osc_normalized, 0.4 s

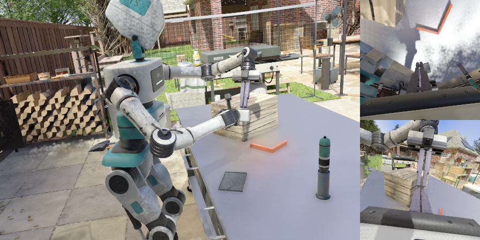R 527 50 975, 25 95 -16, 97 -26 0, 2. L 529 57 1002, -14 -50 -85, 96 -26 0, 6. Base. Camera 546 -1351 1380, -22 93 -29, 97 20 -11

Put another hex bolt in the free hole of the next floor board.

[0.000, 0.000, 0.000, -0.002, -0.013, 0.001, 0.77, 0.000, 0.000, 0.000, 0.000, 0.000, 0.000, 1.00, 0.000, 0.000, 0.000]
